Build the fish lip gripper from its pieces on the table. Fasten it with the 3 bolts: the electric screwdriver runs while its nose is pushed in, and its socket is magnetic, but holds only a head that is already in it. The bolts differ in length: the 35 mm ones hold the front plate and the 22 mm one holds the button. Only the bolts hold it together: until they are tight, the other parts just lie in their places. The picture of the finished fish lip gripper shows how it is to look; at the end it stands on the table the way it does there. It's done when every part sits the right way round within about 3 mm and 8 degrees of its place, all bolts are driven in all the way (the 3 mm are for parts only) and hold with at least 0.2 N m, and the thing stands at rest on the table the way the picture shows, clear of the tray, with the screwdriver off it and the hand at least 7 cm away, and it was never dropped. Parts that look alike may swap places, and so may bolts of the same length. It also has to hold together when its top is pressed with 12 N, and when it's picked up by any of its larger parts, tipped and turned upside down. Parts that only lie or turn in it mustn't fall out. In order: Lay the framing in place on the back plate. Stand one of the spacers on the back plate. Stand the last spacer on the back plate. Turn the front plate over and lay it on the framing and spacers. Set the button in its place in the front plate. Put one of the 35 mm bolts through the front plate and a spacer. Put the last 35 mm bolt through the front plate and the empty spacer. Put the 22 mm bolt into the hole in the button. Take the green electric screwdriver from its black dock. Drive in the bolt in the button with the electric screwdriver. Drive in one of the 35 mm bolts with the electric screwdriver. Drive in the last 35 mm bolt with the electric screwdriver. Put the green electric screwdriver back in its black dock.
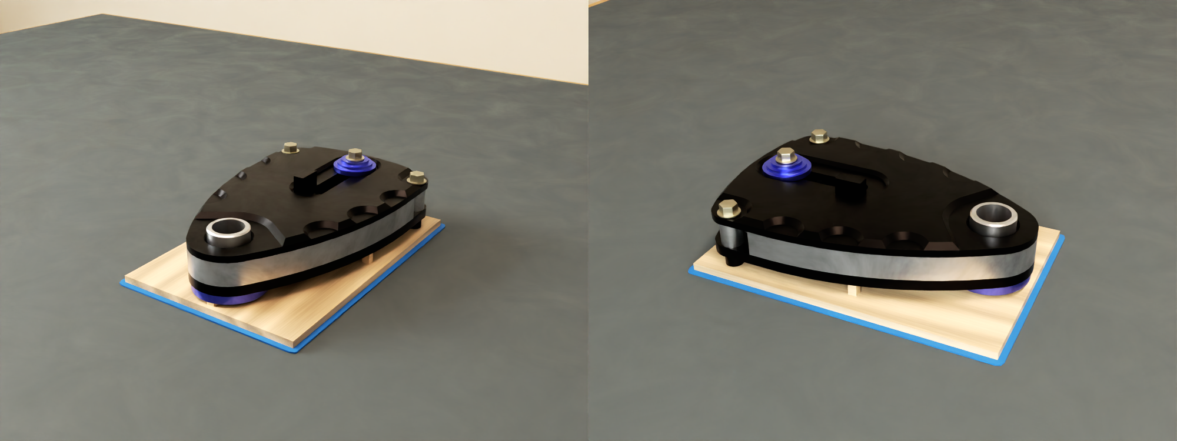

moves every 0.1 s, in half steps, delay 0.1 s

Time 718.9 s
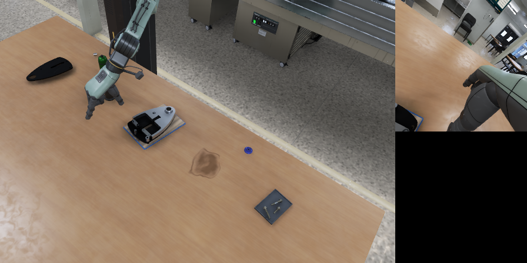C550 R429726458493600502421496439082t519487648i520624649m508553590r487549580e471648563

hold
hold
hold
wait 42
R494498503500502500500t500503501i500496501
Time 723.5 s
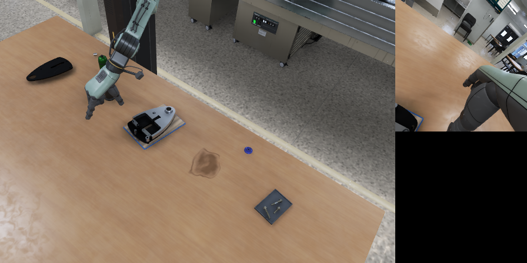C550 R429726458493600502421496439082t519487648i520624649m508553590r487549580e471648563

R484498507500506500500t500506501i500493501
R467496515497512500500t500509501i500491501
R447492524497518500500t500510500i500493499
R432488533497524500500t500510500
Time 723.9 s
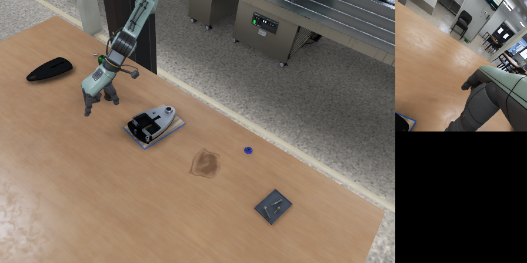C550 R422725462493600502416495446065t520497649i520610652m508553590r487549580e470648564

R420486539496528501500t500510500
R418488544494532503500t500510500i500497499
R420490550494534503500t500510496i500493500
R427494554496534501500t500510489i499491495
